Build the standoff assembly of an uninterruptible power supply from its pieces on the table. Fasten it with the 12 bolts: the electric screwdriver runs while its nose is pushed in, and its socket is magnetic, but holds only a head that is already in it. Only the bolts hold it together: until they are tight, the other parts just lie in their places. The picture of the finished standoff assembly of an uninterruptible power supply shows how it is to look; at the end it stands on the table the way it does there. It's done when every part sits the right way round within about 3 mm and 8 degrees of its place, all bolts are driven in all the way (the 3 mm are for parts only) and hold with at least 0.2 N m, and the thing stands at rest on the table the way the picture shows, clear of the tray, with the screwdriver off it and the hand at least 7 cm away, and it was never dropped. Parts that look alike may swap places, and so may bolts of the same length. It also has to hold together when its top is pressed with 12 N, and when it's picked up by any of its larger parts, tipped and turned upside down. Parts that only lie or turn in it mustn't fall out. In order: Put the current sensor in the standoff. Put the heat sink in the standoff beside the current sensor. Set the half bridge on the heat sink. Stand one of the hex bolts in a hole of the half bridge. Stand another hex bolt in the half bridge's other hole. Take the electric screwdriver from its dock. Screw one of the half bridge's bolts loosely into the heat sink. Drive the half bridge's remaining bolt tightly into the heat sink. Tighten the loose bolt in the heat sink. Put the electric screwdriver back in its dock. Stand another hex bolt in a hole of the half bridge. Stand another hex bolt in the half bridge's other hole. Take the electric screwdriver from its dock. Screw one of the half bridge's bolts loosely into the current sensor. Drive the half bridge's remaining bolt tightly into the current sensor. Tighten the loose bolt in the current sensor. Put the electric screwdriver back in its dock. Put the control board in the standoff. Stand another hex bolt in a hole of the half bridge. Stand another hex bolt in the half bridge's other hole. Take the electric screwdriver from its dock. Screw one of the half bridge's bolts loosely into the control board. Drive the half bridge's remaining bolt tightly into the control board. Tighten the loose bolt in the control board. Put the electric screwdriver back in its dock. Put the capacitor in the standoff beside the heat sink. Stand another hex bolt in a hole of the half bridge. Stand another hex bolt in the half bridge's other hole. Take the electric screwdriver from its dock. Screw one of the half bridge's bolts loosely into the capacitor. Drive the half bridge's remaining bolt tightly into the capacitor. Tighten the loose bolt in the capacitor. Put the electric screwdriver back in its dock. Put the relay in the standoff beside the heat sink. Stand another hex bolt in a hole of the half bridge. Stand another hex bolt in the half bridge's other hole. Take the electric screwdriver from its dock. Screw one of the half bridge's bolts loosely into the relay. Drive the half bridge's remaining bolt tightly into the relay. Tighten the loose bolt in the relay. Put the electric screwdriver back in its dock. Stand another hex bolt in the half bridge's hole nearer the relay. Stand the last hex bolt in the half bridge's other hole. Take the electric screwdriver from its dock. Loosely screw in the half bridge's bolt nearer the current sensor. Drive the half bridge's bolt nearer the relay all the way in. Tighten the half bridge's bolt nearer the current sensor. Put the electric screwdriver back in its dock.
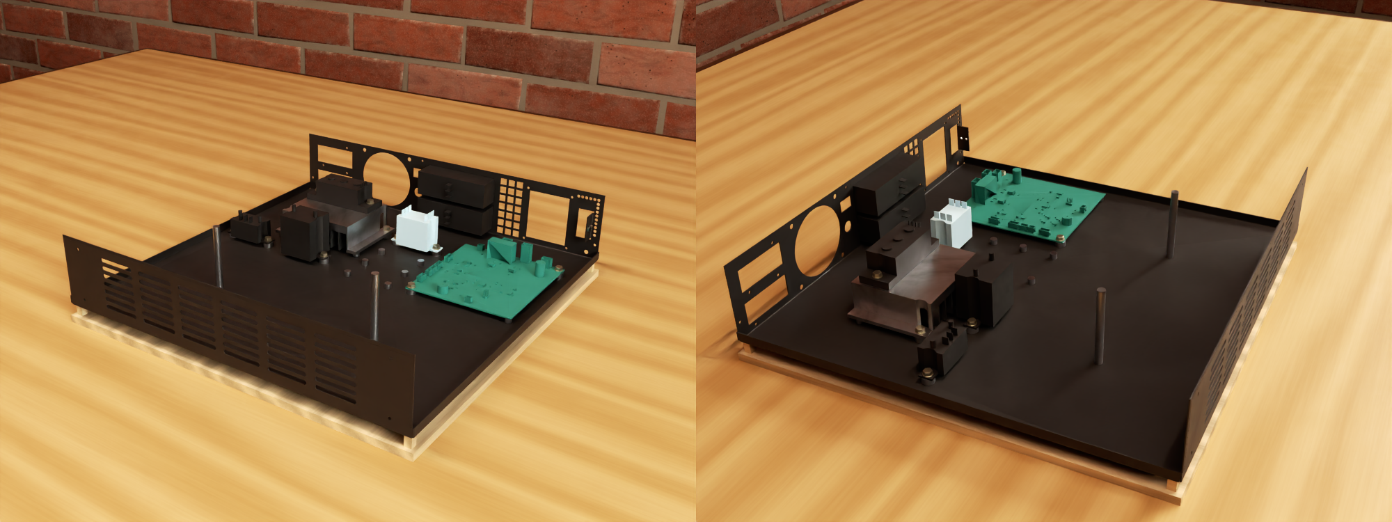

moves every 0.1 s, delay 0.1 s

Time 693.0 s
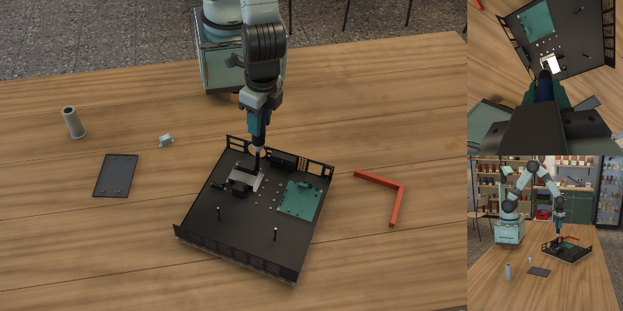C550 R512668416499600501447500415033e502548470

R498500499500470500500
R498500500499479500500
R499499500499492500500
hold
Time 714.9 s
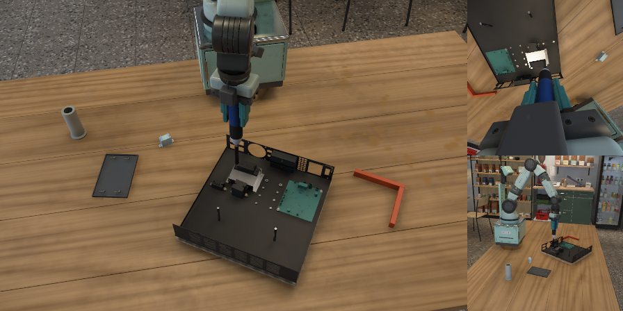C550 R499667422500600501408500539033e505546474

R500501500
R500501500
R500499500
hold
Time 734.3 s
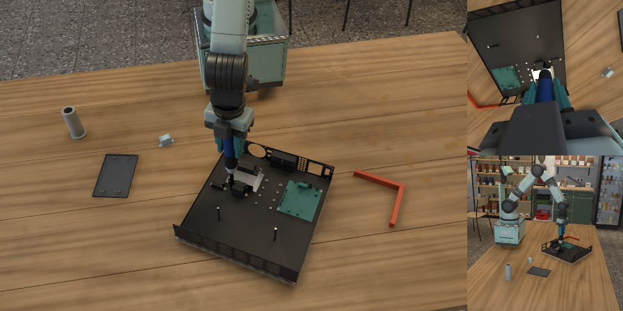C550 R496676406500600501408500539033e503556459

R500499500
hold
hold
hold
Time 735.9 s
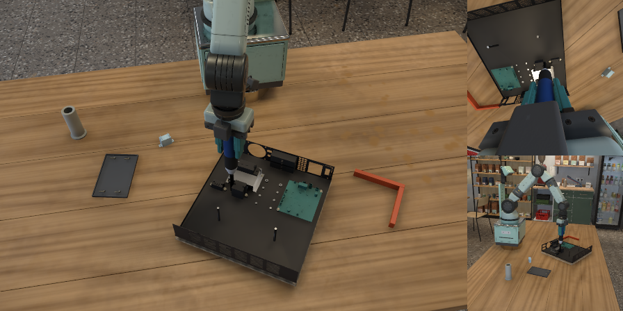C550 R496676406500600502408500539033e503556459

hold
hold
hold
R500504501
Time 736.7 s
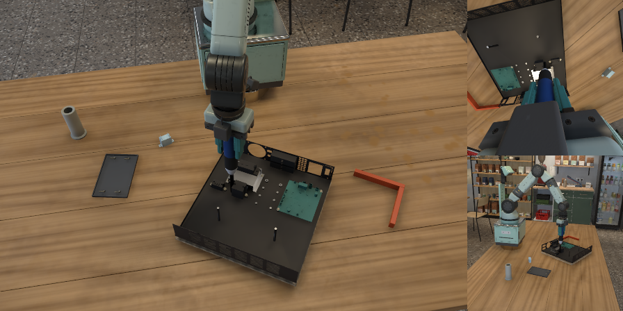C550 R496677406500600501408500539033e503556458

hold
hold
hold
hold
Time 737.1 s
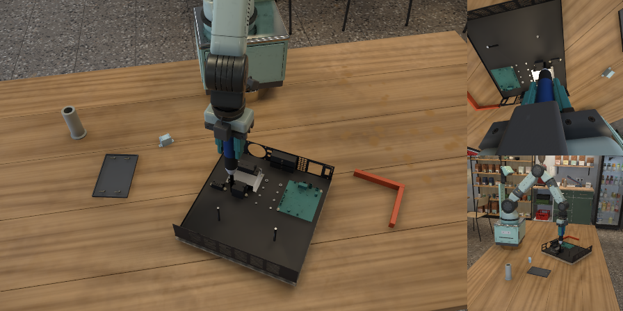C550 R496677406500600501408500539033e503557458

hold
hold
R500503500
hold
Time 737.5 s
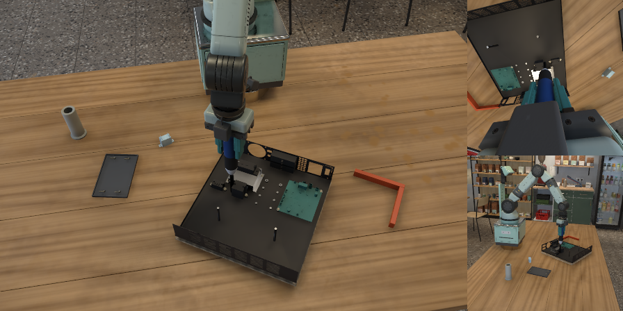C550 R496677406500600501408500539033e503557458

hold
hold
hold
hold
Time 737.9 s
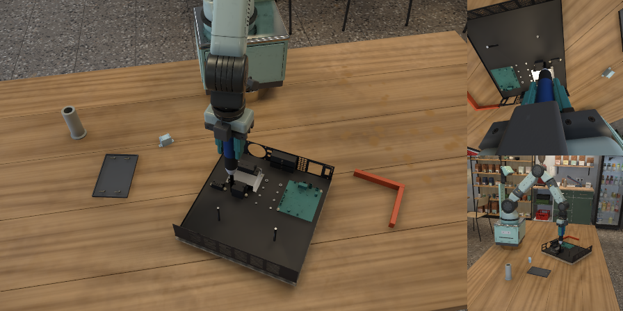C550 R496677406500600502408500539033e503557458

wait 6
R500501500
R500499501
R500498501
R500497500
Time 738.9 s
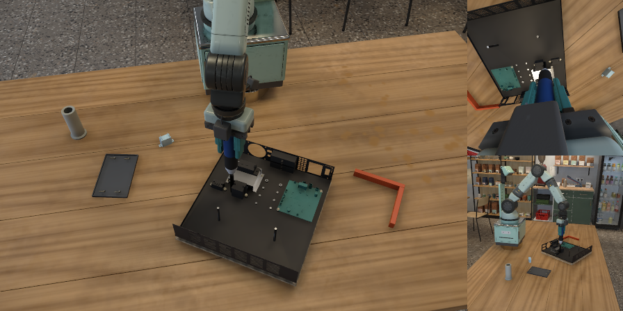C550 R496676406500600501408500539033e503556459

R500495500
R498493501
R497491501
R497488501
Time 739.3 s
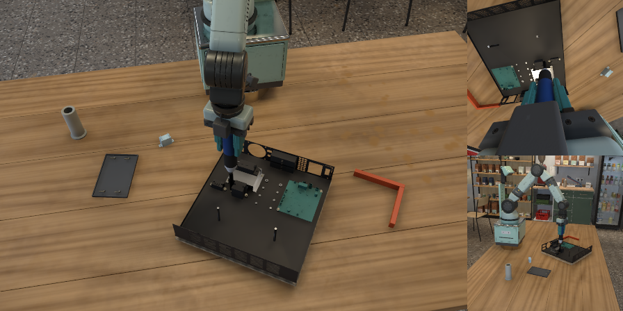C550 R496675406500600501408500539033e503555460

R498484500
R499482500
R499481500
R500480500
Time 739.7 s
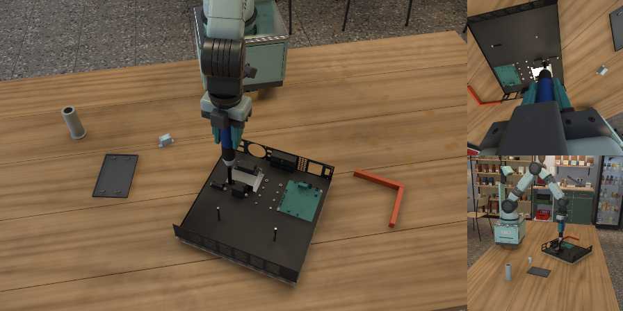C550 R495668406500600501408500539033e502553463

R504480497
R516485491
R526493487
R526510488
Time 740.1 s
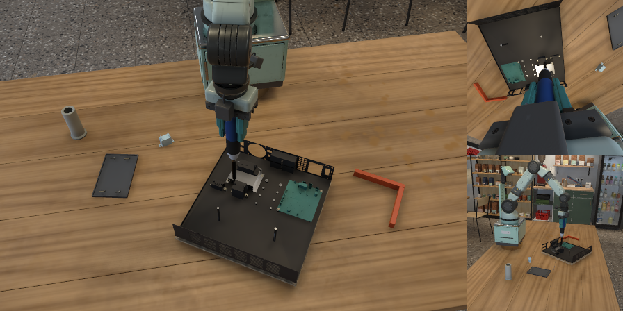C550 R498661404500600501408500539033e503550467

R519523491
R510523496
R505517498
R502508500
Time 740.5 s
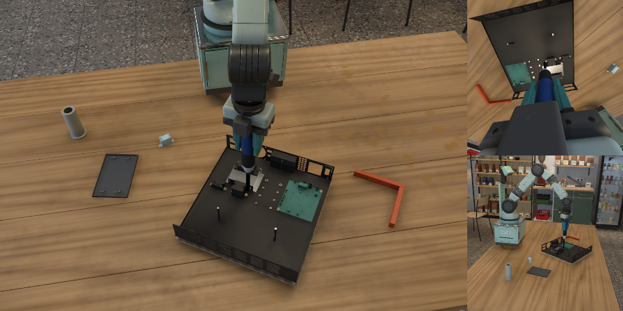C550 R506669401500600501408499539033e508555461

R500501500
hold
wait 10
R500501501
R499502501
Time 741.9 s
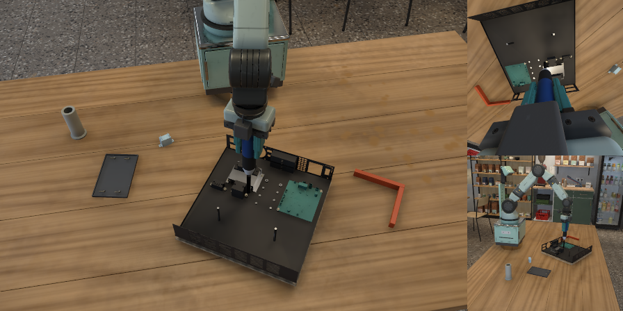C550 R506670400500600501408500539033e508556460

R498503502
R498503502
R499504501
R499503501
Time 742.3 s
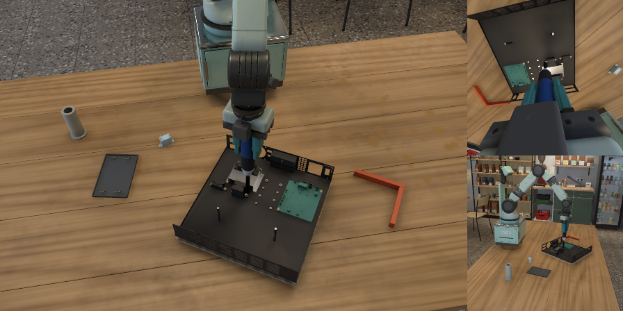C550 R506672401500600501408500539033e508556459

R499502501
R499502501
R499502500
R499501500
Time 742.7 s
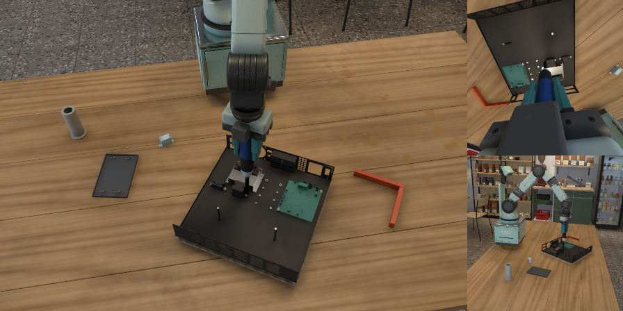C550 R505674402500600501408500539033e507557458

R499500500
R499500501
hold
R500500500
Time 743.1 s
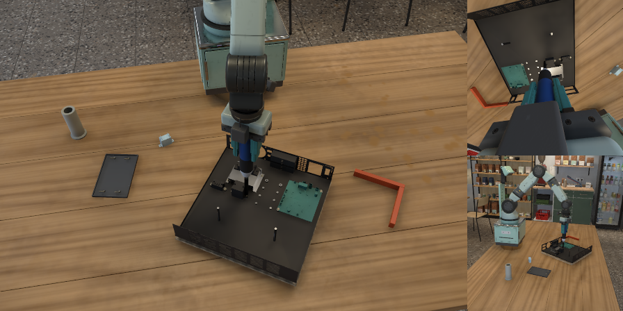C550 R505674402500600501408500539033e507557458

R500501500
R500502500
R499501500
hold
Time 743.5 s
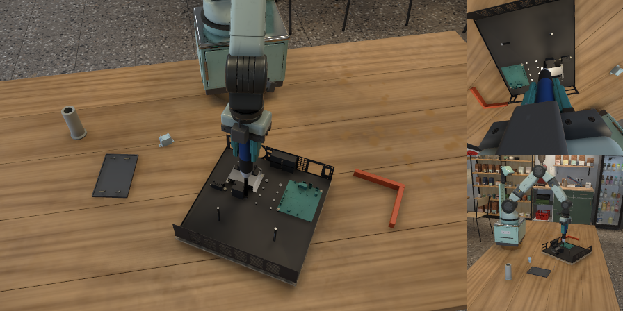C550 R505675402500600501408500539033e507557458

R499501500
R499501499
R500501499
R502501499
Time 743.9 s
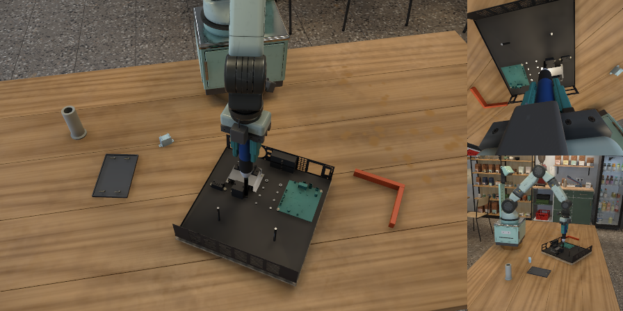C550 R505675402501600502408500539033e507558458

R502501500
R502501501
R501501502
R500501502
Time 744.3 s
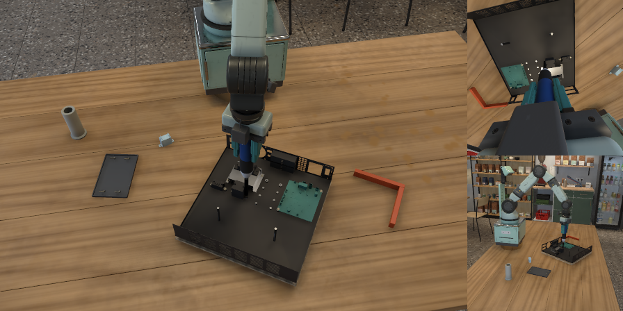C550 R505675402500600501408499539033e508558458

R499501502
R498501501
R499501500
R500501499
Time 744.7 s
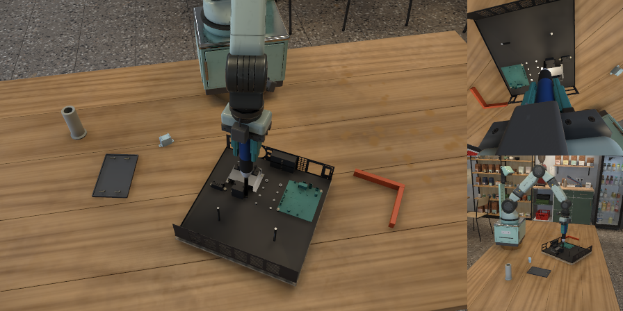C550 R505675402500600501408500539033e507557458

R501502499
R500504500
R500505500
R500506500
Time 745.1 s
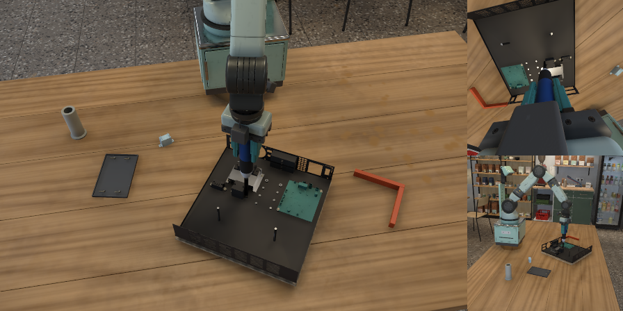C550 R505675402500600501408500539033e507558458

hold
hold
R500503500
hold
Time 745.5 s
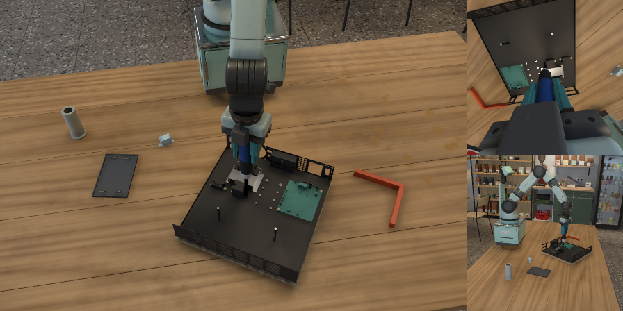C550 R505676402500600501408500539033e507558457

hold
R500503500
hold
hold
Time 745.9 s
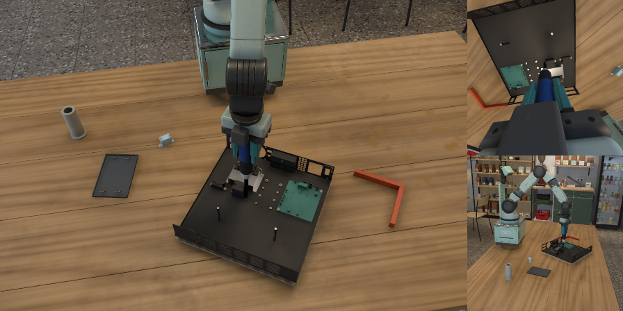C550 R505676402500600501408500539033e507558457

R500503500
R500504500
hold
hold
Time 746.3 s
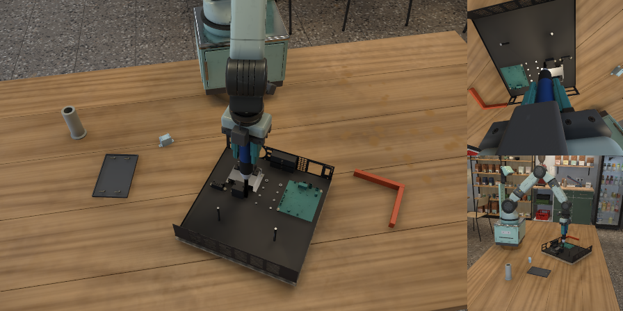C550 R505676402500600501408500539033e507558457

hold
hold
hold
hold
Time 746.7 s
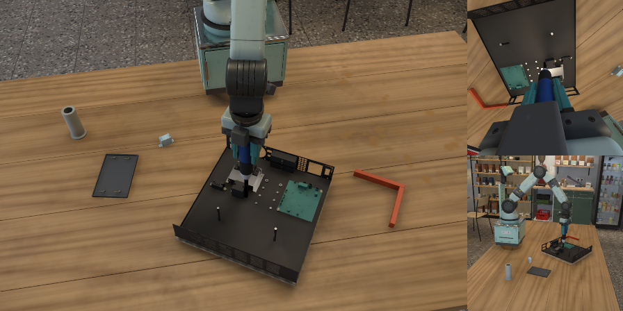C550 R505677402500600501408500539033e507558457

R500503500
hold
hold
R500503500
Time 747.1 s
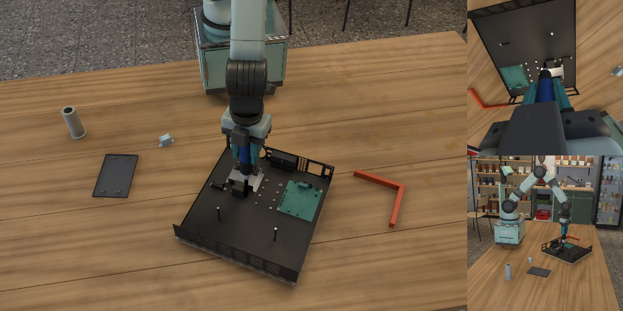C550 R505677402500600501408500539033e507558457

hold
R500504500
hold
hold
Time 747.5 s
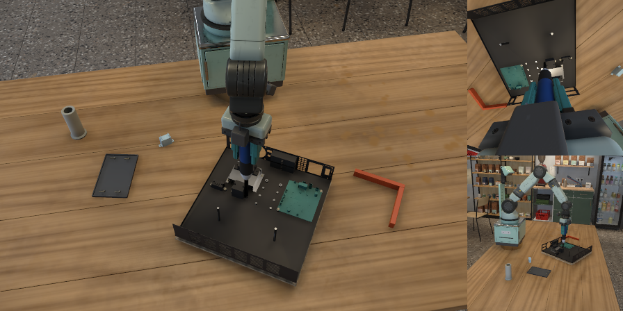C550 R505677402500600501408500539033e507559457

hold
hold
hold
hold
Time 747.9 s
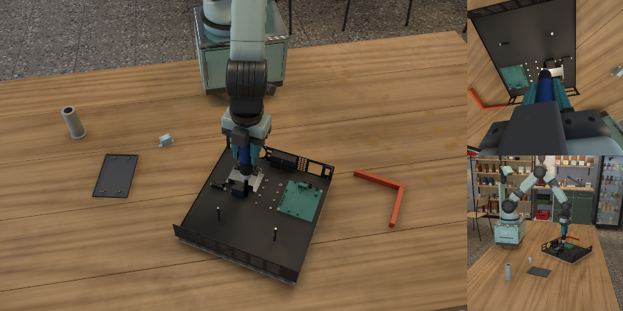C550 R505677402500600502408499539033e507559457

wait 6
R500502500
R500501500
R500500500
R500498500
R500497500
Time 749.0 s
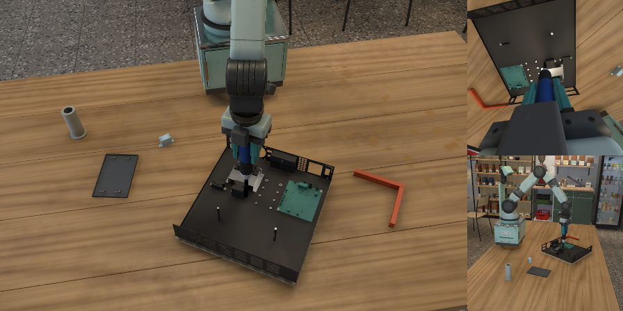C550 R505676402500600501408500539033e507558457

R500496500
R501494500
R502492499
R503489498
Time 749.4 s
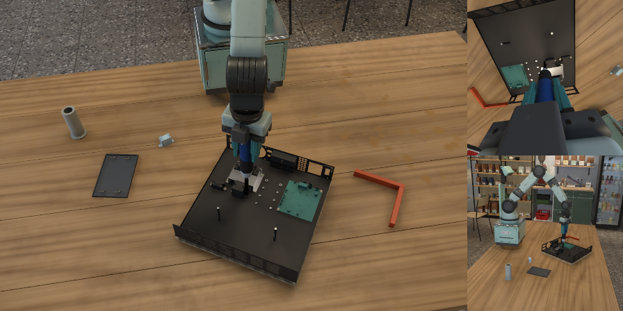C550 R505675402500600501408500539033e507558458

R502485498
R501483500
R501482500
R499481500
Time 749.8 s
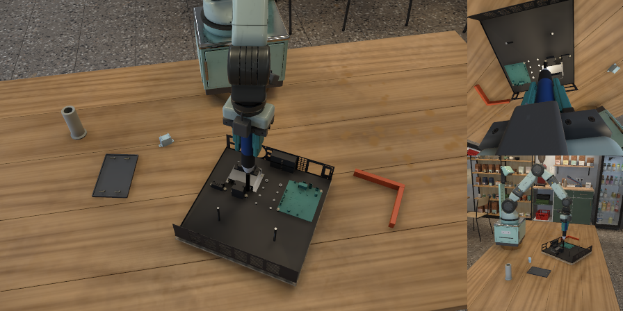C550 R506669401500600501408500539033e507555461

R494481502500499500500
R483482508500496500500
R469485516500493500500
R460488521500491500500
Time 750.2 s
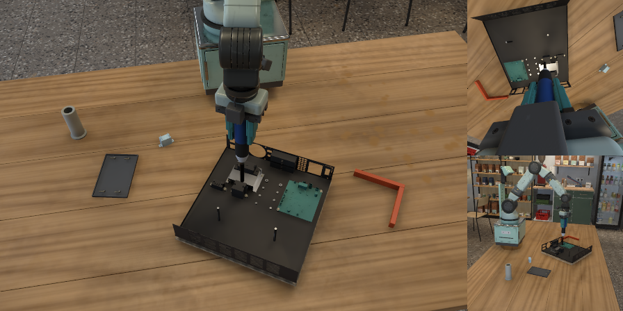C550 R501661404500600501406500535033e505551466

R456490521500490500500
R455492521500490500500
R455493522500490500500
R453493523500489500500
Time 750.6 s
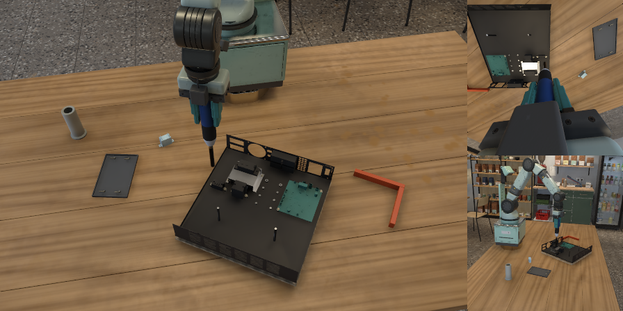C550 R481657413500600501402500521033e496546473

R453492523500489500500
R454492523500490500500
R453494523501490501500
R454494522501489501500
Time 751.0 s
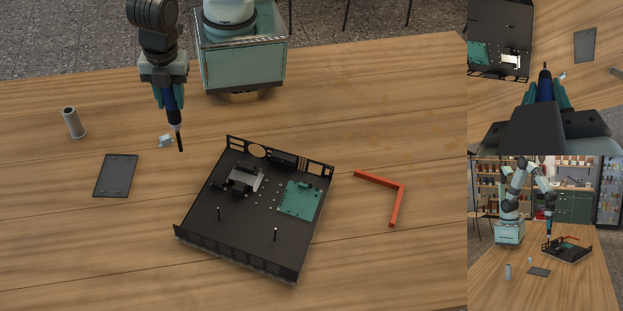C550 R461654424501600501400501505033e487543479

R453492523500489500500
R455491523500490500500
R454492523500490500500
R454493523500489500500
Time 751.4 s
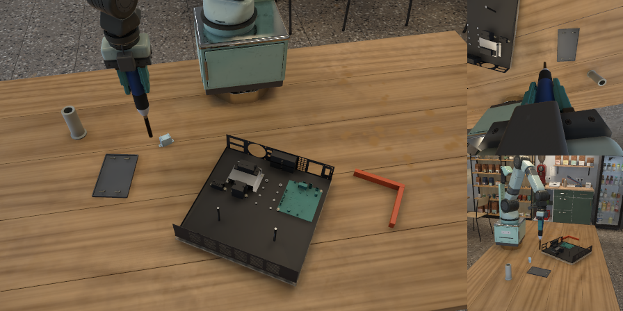C550 R440651434501600501401501488033e480542484

R453493523500489501500
R454493522500490501500
R454493522500490500500
R455493522500489500500
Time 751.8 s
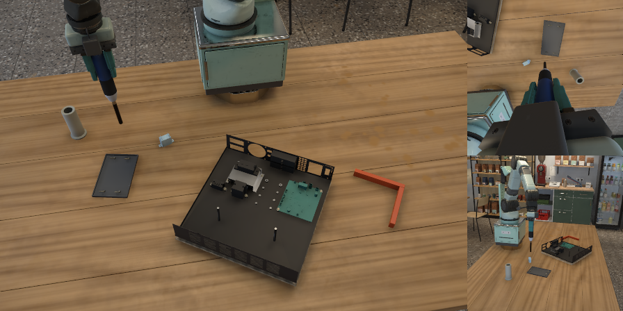C550 R420649444501600501404501473033e472543486

R454492523500489501500
R453492524500490500500
R455493522500490500500
R455494522500490501500
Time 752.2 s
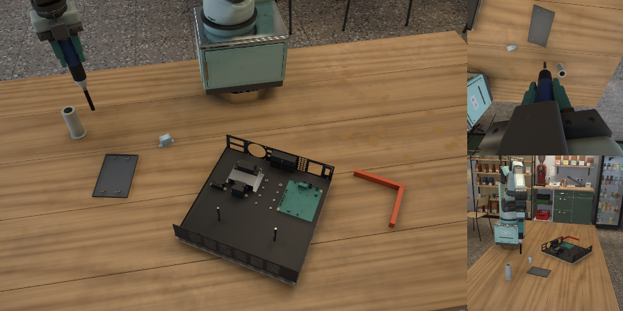C550 R399645454501600501410501457033e462546487

R458494521500490501500
R465499518500492500500
R473507513500494500500
R483514508500496501500
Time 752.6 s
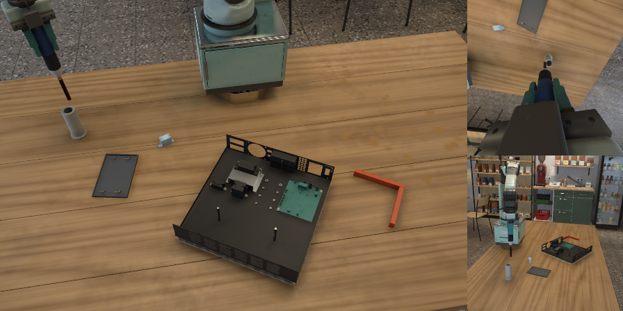C550 R383645462501600501416501446033e452550489

R490518505500498501500
R495520502500499500500
R498521501
R499520501
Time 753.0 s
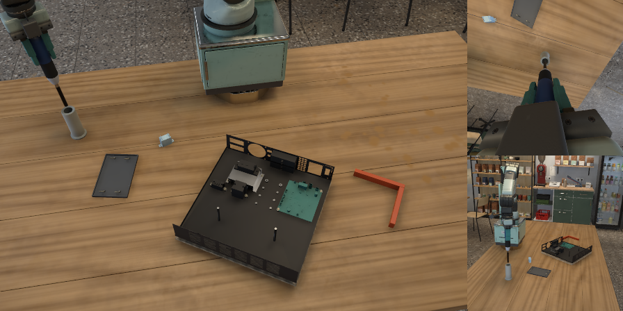C550 R378653464500600501418501443033e446554488

R500521501
R500521500
R500521500
R500520500
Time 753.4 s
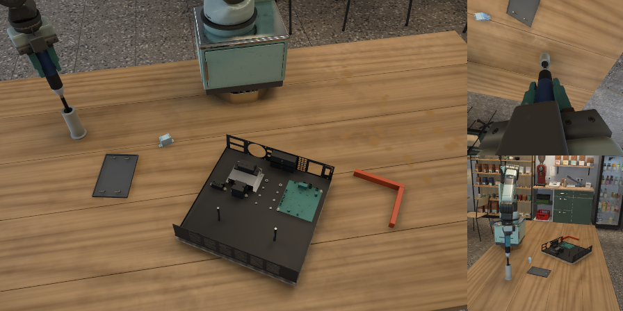C550 R378663464500600501418501443033e442558486

R500520500
R500521500
R500520500
R500517500
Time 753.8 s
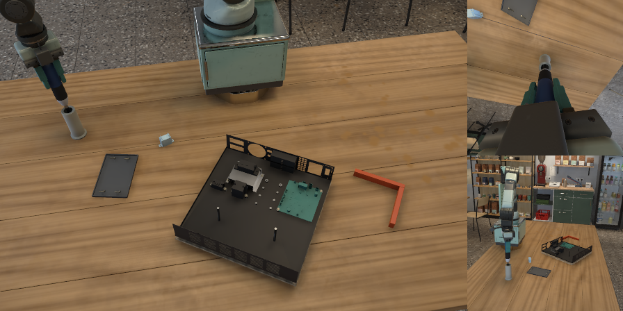C550 R378673464500600501418501443033e438562484

R500513499
R501510499
R500509500
R500506501
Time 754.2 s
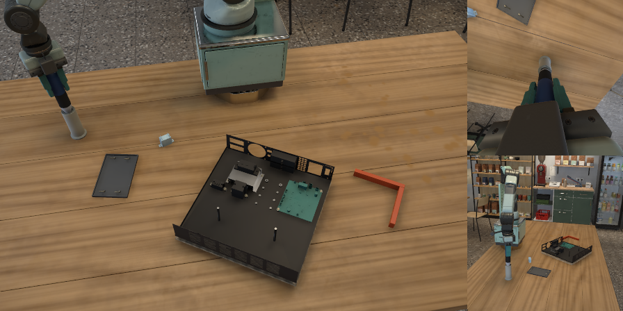C550 R378679464500600501418501443033e436565483

hold
hold
hold
hold
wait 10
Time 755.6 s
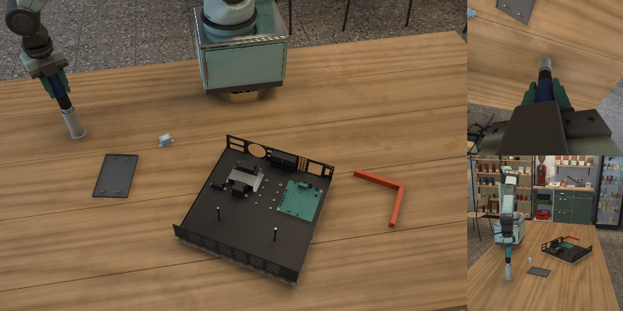C550 R378680464501600500418501443033e435566483

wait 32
R500500500501500500525
hold
hold
hold
hold
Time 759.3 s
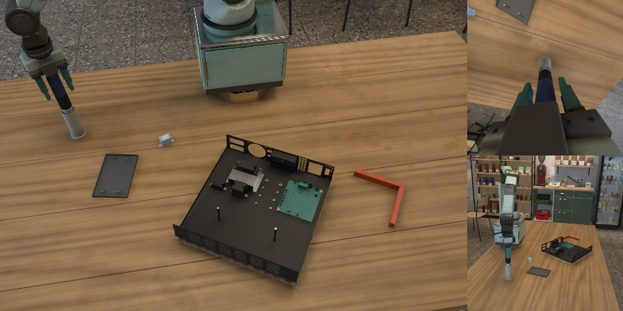C550 R378680464501600501418501443058e435566483

hold
R500499500
R500496500
R500490500
R500481500
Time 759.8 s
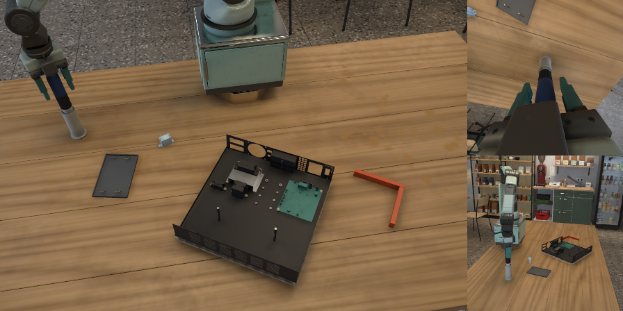C550 R378679464501600501418501443058e435565483

R500472499e513487502
R500460499
R504456498
R518466497500501500500
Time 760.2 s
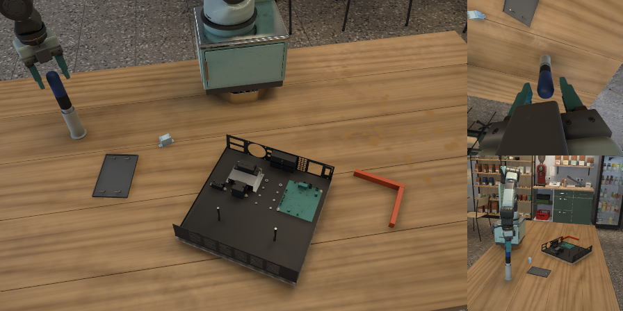C550 R378667464500600501418501443058e440560484

R534485495
R541504495500501500500
R545518494500502500492
R545525494500502500500
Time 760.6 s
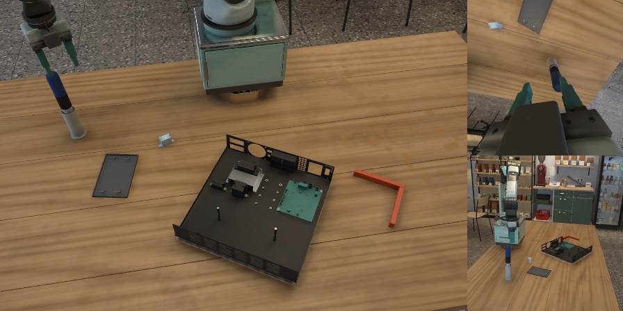C550 R391659462500600501417500444058e451551487

R544527493500502500500
R543529493500502499500
R544531494500502499500
R543531495500502500500
